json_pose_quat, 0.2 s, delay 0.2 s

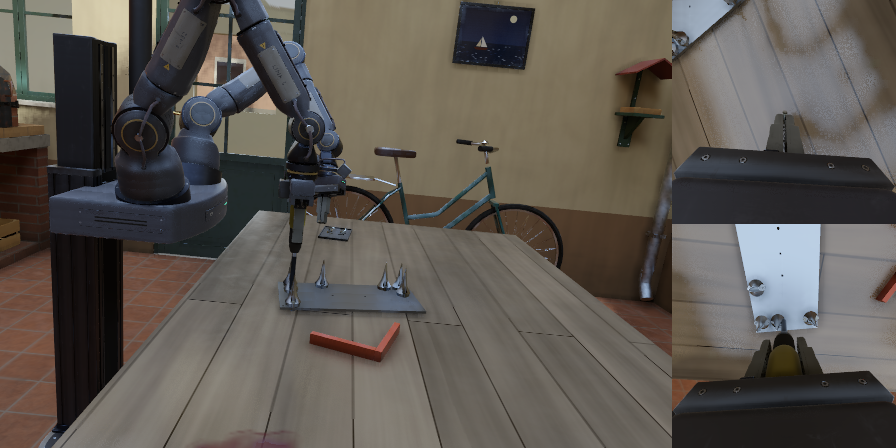R 398 -227 143, -2 0 -100, 17 -99 0, 35. L 437 127 99, 0 -42 -91, -87 45 -20, 2. Base. Camera 482 -1251 415, 0 97 -23, 100 2 9
{"right": {"position": [0.398, -0.227, 0.143], "rotation": [0.000, -0.996, -0.083, 0.008], "gripper": 0.035}, "left": {"position": [0.437, 0.127, 0.099], "rotation": [0.109, 0.493, -0.843, 0.183], "gripper": 0.002}, "base": [0.000, 0.000, 0.000]}

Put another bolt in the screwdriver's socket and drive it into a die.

{"right": {"position": [0.397, -0.227, 0.136], "rotation": [0.000, -0.997, -0.083, 0.005], "gripper": 0.000}, "left": {"position": [0.425, 0.042, 0.117], "rotation": [0.208, 0.650, -0.696, 0.223], "gripper": 0.000}}
